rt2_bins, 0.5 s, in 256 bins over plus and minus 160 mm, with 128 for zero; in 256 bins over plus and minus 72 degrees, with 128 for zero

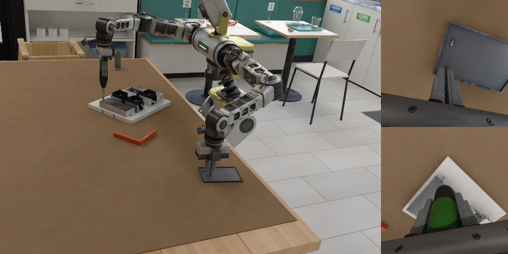R 566 -56 181, 1 0 -100, 1 -100 0, 37. L 330 618 31, 0 0 -100, -99 11 0, 2. Base. Camera 946 1704 818, -39 -81 -44, -92 38 11

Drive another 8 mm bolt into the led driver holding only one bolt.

0 128 128 129 128 128 128 255 128 121 129 126 128 128 244 128 128 128
